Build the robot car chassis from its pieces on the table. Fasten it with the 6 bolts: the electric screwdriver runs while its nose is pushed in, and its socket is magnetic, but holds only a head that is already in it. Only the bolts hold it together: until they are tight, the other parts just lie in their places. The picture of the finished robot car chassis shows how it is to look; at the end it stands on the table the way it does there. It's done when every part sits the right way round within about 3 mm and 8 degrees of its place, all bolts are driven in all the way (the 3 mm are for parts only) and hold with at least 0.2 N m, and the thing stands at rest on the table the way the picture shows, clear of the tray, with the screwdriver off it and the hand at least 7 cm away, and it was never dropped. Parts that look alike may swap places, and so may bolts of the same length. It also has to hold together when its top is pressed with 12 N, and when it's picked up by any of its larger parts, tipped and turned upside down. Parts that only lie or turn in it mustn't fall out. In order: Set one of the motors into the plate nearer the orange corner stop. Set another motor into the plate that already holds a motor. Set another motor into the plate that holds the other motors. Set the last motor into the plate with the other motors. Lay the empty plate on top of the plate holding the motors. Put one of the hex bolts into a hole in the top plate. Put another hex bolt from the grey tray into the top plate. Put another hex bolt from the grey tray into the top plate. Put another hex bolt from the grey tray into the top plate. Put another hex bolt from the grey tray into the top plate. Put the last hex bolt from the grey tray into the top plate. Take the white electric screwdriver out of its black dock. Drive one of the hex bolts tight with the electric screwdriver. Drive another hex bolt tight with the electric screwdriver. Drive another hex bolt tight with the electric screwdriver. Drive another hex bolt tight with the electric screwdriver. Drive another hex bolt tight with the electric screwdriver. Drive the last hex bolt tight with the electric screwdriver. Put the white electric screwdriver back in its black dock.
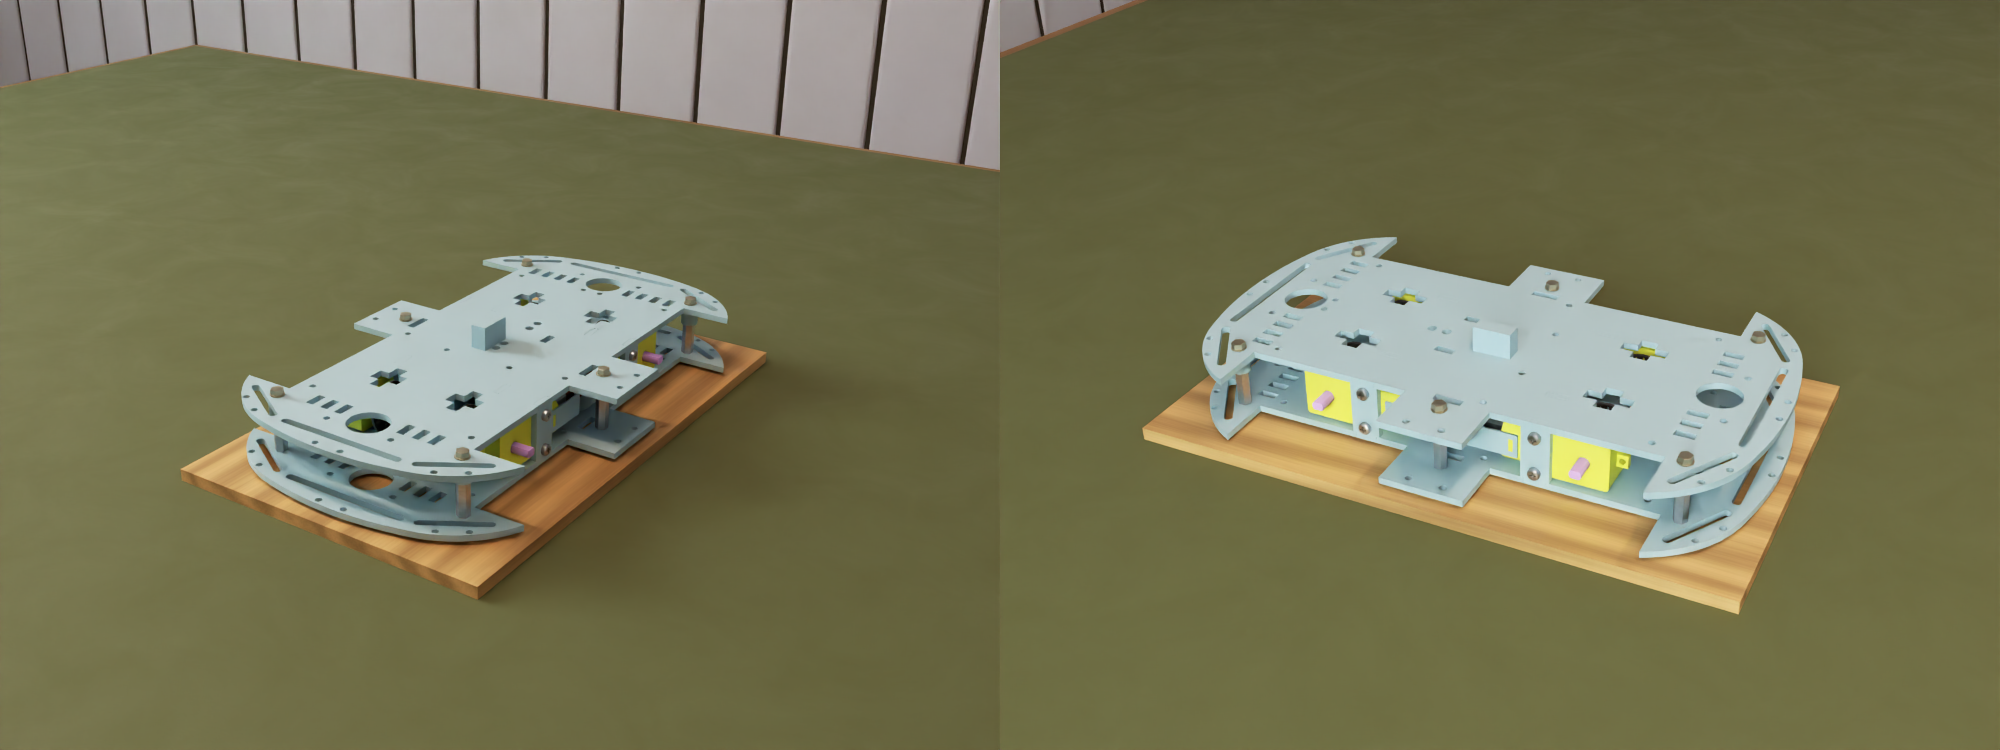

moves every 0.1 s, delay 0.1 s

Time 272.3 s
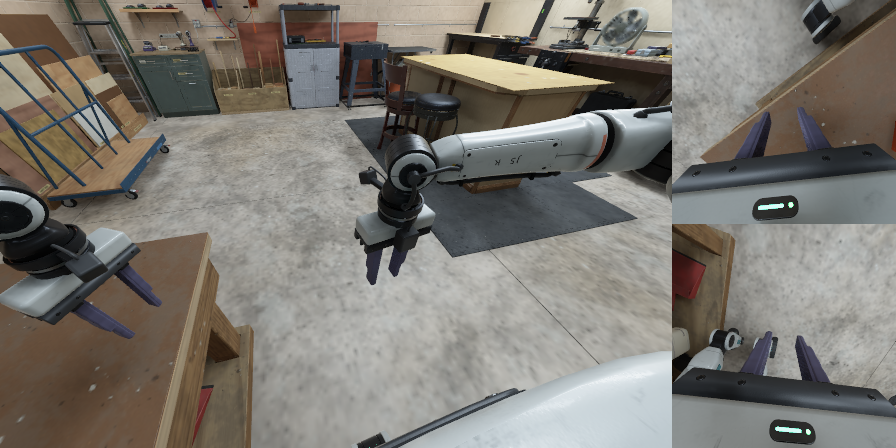C543 R524604322500600500592500538044e598523308 L408604299500600500475500403050e374555233 E482543

R502500499 B449501493
L501499501 B446500492
R501500500 L501500501 B442500492
R502500500 L502500501 B438500491
B436501491
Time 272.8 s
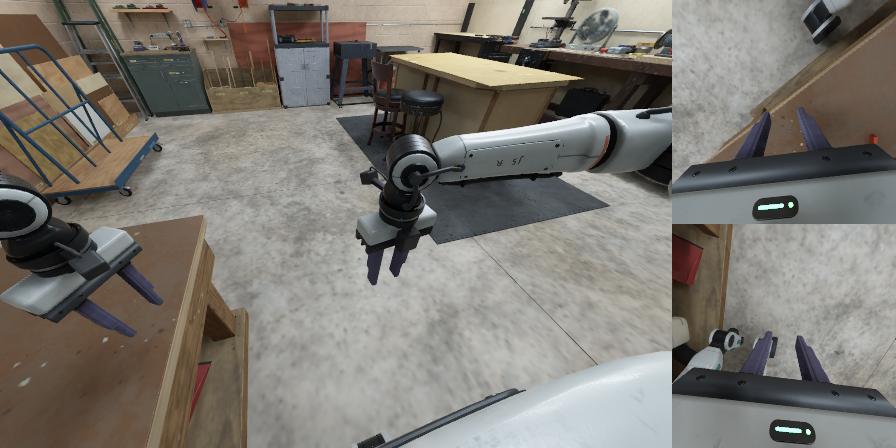C543 R525604322500600500592500538044e600524306 L408604300500600500475500403050e374555233 E482543

R501499499500501500500 L500499500500501500500 B434501490
L500500501 B431501490
B430500490
B429500490
B428501490
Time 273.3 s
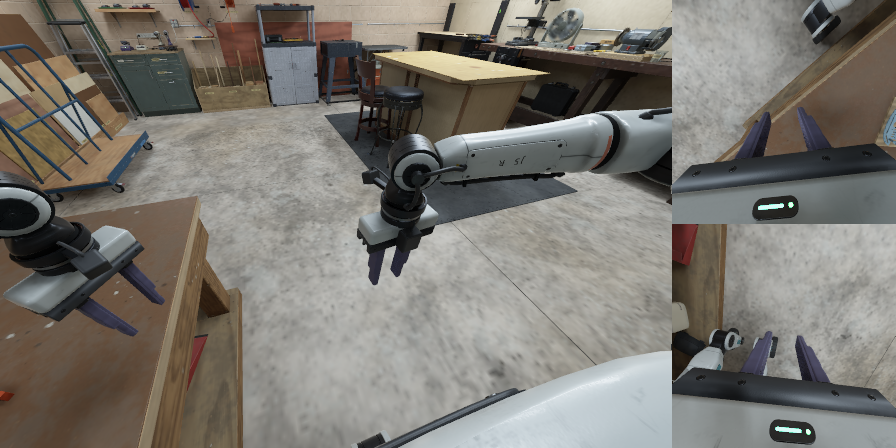C543 R525604322500600500593500537044e600524306 L408604300500600500474500403050e375555233 E482543

B428501490
B429501489
R501500500 L501500501 B430501489
B430501490
R500500500 L500500499 B432500491
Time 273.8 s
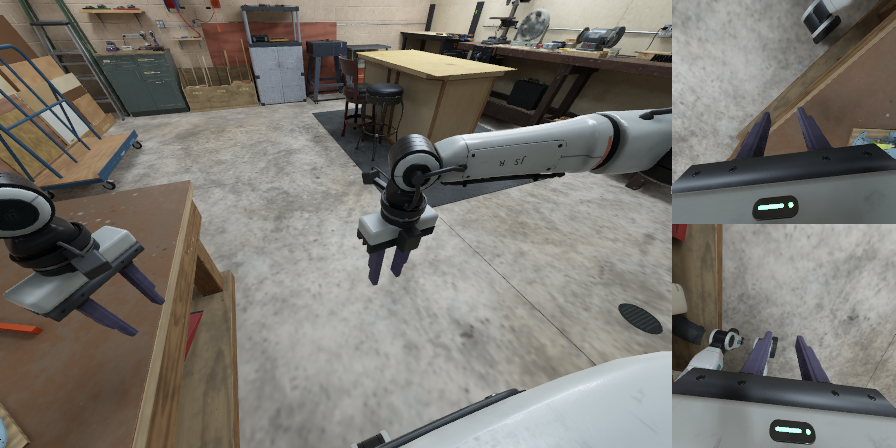C543 R526604322500600500593500537044e600524306 L409604301500600500474500403050e375555233 E482543

R499500500 L499500499 B434500491
B437500491
B440501491
R499500500 L499500499 B443501492
B447500492
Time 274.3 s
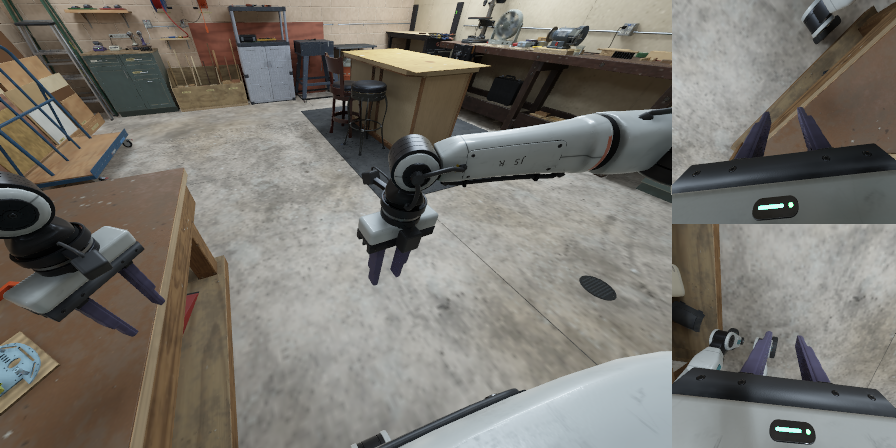C543 R525604322500600500593500537044e599524307 L408604300500600500474500403050e374555234 E482543

R499500501 B451500493
R499501501500499500500 L500500500 B455500493
R498500500 L498500499500499500500 B459500494
R498500500 B464500495
L499501499 B470501496
